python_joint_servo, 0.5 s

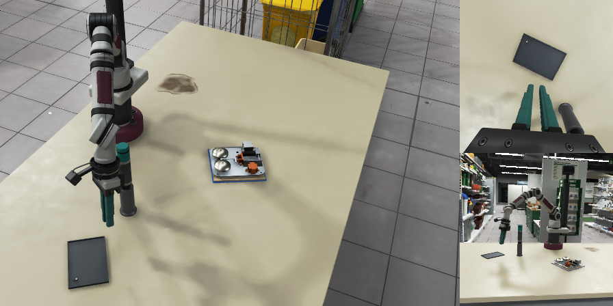R joints 60 44 81 -17 53 -127, 251 -452 870, 5 -16 -99, -82 55 -13, 12. Camera 786 -1160 1820, -24 73 -64, 93 36 7
arm.servo_j([1.044, 0.766, 1.417, -0.305, 0.923, -2.219])
arm.gripper.move(0.012)

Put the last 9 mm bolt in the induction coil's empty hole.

arm.servo_j([1.178, 0.863, 1.346, -0.298, 1.060, -2.134])
